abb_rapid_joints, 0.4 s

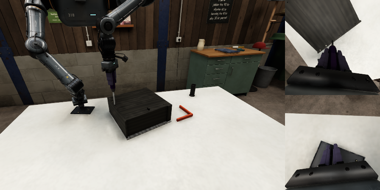R joints 41 8 -107 52 -71 -4 127, 199 -130 21, -57 -10 -82, -18 98 0, 11. L joints 91 21 -120 97 -60 -2 40, 451 112 285, 0 0 -100, 82 -58 0, 27. Torso joints 640. Base. Camera 1208 74 581, -85 24 -46, 28 96 -2
T_ROB_R: MoveAbsJ [41.5,8.5,-106.9,51.9,-70.9,-3.7,126.9], vmax, fine, tool0;
T_ROB_R: g_MoveTo 10.8;
T_ROB_L: MoveAbsJ [91.3,21.2,-120.4,97.2,-60.1,-2.5,39.8], vmax, fine, tool0;
T_ROB_L: g_MoveTo 27.3;
Set_torso [640.0];
Set_base [0.0,0.0,0.0];

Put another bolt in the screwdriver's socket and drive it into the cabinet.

T_ROB_R: MoveAbsJ [41.6,8.7,-106.8,52.5,-71.0,-4.0,127.1], vmax, fine, tool0;
T_ROB_R: g_MoveTo 0.0;
T_ROB_L: MoveAbsJ [91.4,21.2,-120.3,97.3,-60.2,-2.5,40.0], vmax, fine, tool0;
T_ROB_L: g_MoveTo 0.0;
